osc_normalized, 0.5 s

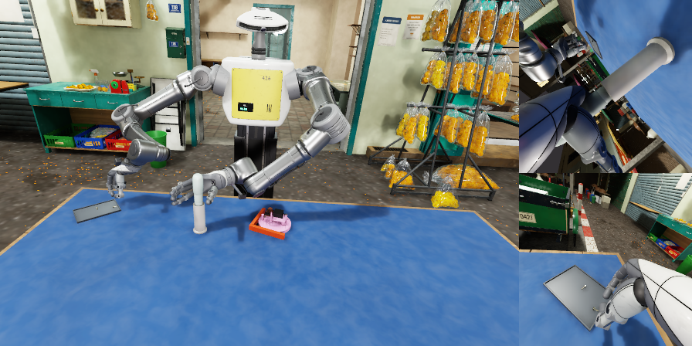R 452 -521 48, 28 -14 -95, -55 -83 -4, 0, tips 18 39 122, 19 64 124, 7 47 80, -11 44 71. L 630 -174 154, 97 -25 -6, 26 96 13, 104, tips 9 10 133, 25 -113 135, 6 -113 135, -11 -113 131. Base. Camera 1391 39 628, -90 -1 -43, -3 100 5

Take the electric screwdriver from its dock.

[0.000, 0.000, 0.000, 0.000, 0.000, 0.000, 1.00, 0.000, 0.000, 0.000, 0.000, 0.000, 0.000, 0.000, 0.000, 0.000, 0.000, 0.000, 0.000, 0.002, -0.001, 0.000, 0.000, 0.000, 0.000, -0.59, 0.000, 0.000, 0.000, -0.039, 0.001, -0.001, -0.006, 0.358, -0.163, -0.004, 0.318, -0.073, 0.000, 0.000, 0.000]
